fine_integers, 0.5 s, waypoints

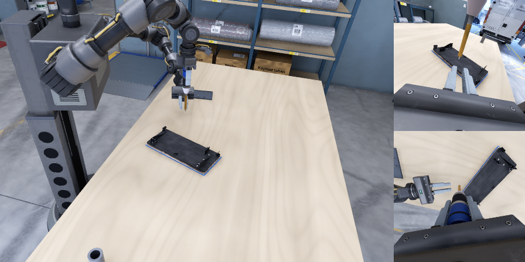R 488 -11 1032, 0 0 -100, 17 -99 0, 35. L 482 39 870, 0 -97 -23, -100 -1 3, 14. Base. Camera 402 -1124 1575, 11 80 -59, 99 -9 6
48826,-1107,103160,-31287,-2614,19,3548,48227,3900,87013,13990,-13541,10677,1398,0,0,0

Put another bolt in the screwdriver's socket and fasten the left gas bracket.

53839,-8825,101873,-31281,-2617,13,2550,50533,9677,86928,18282,-9306,6225,1898,0,1,-1
